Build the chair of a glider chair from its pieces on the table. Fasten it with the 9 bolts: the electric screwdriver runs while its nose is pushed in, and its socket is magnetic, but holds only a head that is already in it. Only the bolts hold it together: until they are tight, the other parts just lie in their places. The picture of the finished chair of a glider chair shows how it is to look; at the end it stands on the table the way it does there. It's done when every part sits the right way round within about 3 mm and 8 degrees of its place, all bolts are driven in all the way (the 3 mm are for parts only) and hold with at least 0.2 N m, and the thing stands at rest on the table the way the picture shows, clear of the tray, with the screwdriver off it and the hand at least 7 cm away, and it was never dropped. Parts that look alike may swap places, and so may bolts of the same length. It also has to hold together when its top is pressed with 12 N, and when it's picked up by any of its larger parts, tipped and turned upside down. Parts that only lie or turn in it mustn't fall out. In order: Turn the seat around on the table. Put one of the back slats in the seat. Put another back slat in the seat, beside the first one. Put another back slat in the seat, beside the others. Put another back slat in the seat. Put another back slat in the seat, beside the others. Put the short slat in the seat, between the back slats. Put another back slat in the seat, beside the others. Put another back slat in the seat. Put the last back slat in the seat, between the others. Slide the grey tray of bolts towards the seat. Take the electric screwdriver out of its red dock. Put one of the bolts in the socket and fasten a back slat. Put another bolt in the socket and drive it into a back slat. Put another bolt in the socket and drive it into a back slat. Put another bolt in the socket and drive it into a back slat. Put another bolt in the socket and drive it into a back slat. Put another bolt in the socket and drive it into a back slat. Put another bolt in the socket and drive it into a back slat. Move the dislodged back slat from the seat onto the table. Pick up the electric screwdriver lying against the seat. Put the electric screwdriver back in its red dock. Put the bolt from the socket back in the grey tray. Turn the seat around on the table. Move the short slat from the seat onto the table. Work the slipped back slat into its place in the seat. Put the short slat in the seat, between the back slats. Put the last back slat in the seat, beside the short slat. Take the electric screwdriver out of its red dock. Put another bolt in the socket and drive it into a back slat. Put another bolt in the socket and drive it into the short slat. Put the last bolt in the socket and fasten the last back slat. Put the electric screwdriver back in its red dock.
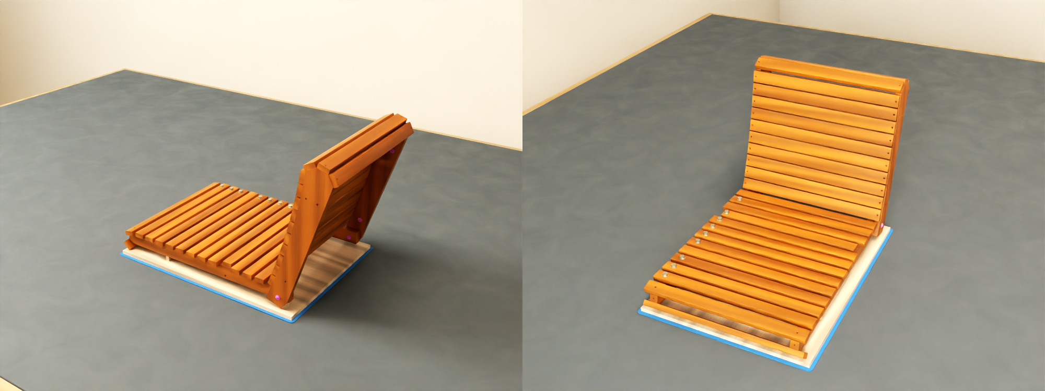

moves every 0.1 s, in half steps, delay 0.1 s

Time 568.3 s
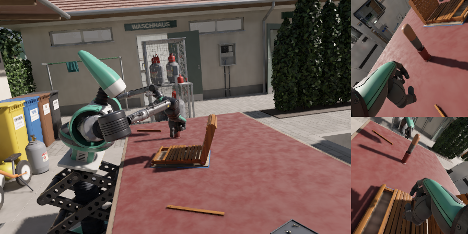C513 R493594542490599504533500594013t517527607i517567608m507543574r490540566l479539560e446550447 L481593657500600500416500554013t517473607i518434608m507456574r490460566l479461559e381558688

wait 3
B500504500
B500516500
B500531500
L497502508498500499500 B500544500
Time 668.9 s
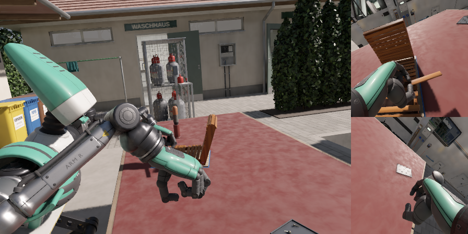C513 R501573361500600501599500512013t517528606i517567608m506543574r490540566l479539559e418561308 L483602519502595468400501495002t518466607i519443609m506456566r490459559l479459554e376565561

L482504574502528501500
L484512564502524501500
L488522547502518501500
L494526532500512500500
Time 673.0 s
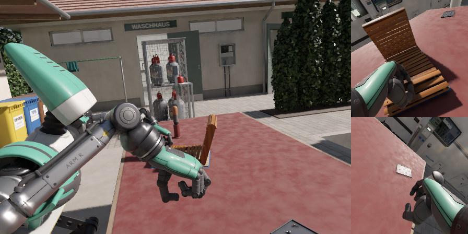C513 R501573361500600501599500513013t517528606i517567608m506543574r490540566l479539559e418561308 L479609536495595469401500517002t518467607i519444609m506456566r490459559l479459554e374565561

L502508504488492500500e496508499
Re496494499 L502508504
L499512502496498499500
L500506500
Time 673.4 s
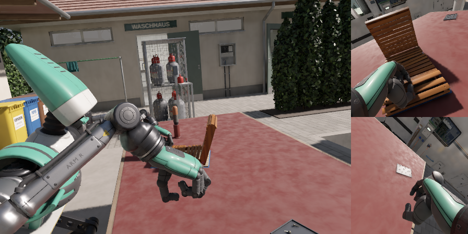C513 R501573361500600501599500512013t517528606i517567608m506543574r490540566l479539559e419561308 L479611537496593464401501514002t518467607i519444609m506456566r490459559l479459554e373566561

L498508499
L500504500
hold
L499500502503500499500
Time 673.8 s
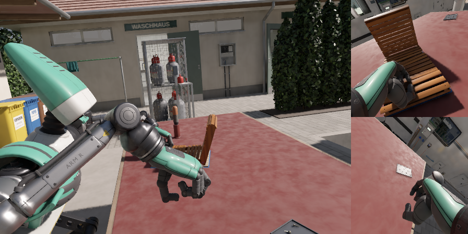C513 R501573361500600501599500513013t517528606i517567608m506543574r490540566l479539559e418561308 L479612536496593463401502514002t518467607i519444609m506456566r490459559l479459554e373565561

hold
hold
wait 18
L501500498500502500500
L501500498500504500500
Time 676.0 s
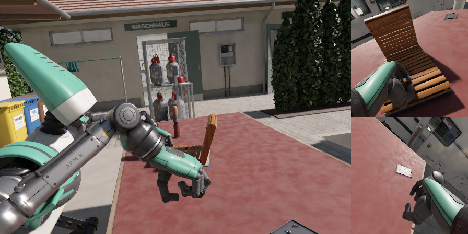C513 R501573361500600501599500513013t517528606i517567608m506543574r490540566l479539559e418561308 L479612537497593464401502514002t518467607i519444609m506456566r490459559l479459554e373565561

L501500498500506500500
L500500500500506500500
L500500500
L500502500503500499500
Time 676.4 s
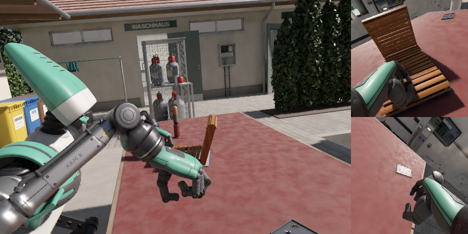C513 R501573361500600501599500513013t517528606i517567608m506543574r490540566l479539559e418561308 L479612536495593465402502517002t518467607i519444609m506456566r490459559l479459554e374565561

hold
L498500499503500499500
hold
hold
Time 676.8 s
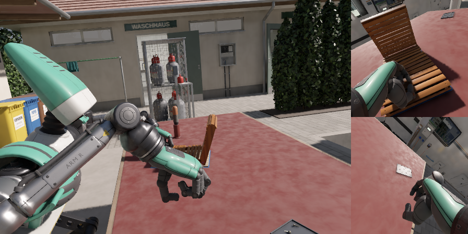C513 R501573361500600501599500513013t517528606i517567608m506543574r490540566l479539559e418561308 L479612537495594466402502518002t518467607i519444609m506456566r490459559l479459554e374565561

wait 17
L500498500t500495497
hold
Li500504498
L499498502
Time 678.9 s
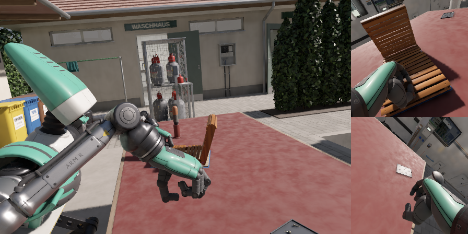C513 R501573361500600501599500513013t517528606i517567608m506543574r490540566l479539559e418561308 L479612536495594466402502518002t518467607i519444609m506456566r490459559l479459554e374565561

hold
L499498502503500499500
L500500500
L500500500503500499500
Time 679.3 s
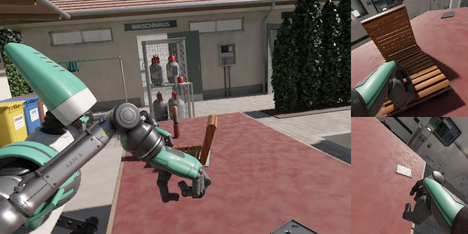C513 R501573361500600501599500513013t517528606i517567608m506543574r490540566l479539559e418561308 L479612537496594467402502518002t518466607i518443609m506456566r490459559l479459554e374565561

L500500500503500499500
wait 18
Lt500496498i501504498
Lt500499499i500502499
Lt500501500i500499500
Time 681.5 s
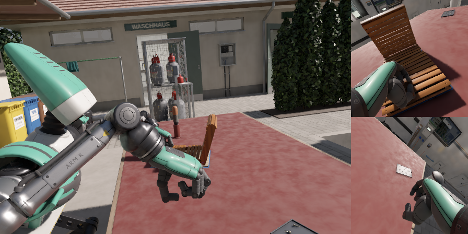C513 R501573361500600501599500513013t517528606i517567608m506543574r490540566l479539559e418561308 L479612537496595468402502518002t518466607i518443609m506456566r490459559l479459554e374565561

hold
Lt500502500i500498500
Lt500503500i499495500m500500502r500500502l500500502
Lt500501500
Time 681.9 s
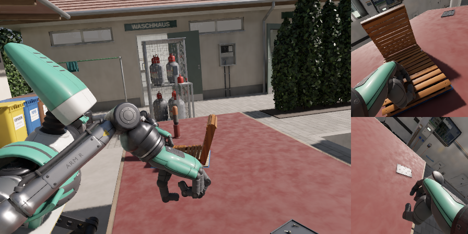C513 R501573361500600501599500513013t517528606i517567608m506543574r490540566l479539559e418561308 L479612537496595468402502518003t518468607i518442609m506456566r490459559l479459554e374565561

Lt500499500i500497499m500500502l500500503
Lm500500502r500500502
Lm500500502
Lm500500506r500500502l500500502
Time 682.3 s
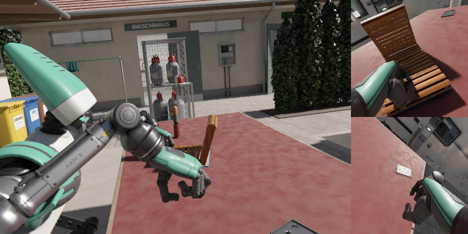C513 R501573361500600501599500513013t517528606i517567608m506543574r490540566l479539559e418561308 L479612537496595468402502518006t518468607i518438608m506457569r490459562l478460557e374565561

Lr500500502
Lm500500502r500500502
Lm500500501r500500502l500501501
hold
Lr500501501
Lr500501501l501501501
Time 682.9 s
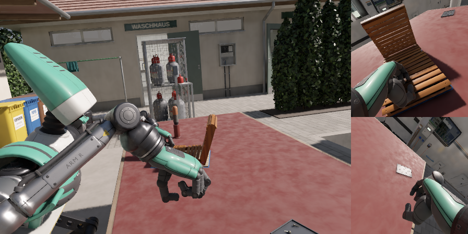C513 R501573361500600501599500513013t517528606i517567608m506543574r490540566l479539559e418561308 L479612537496595468402502518005t518468607i518438608m506457574r490459565l478461559e374565561

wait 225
R505504496500504500500 L500496500
R513514492501512498500 L500490500
R524526485501520498500t501505500i501495500 L500484500
R534538477503528499500 L500480500
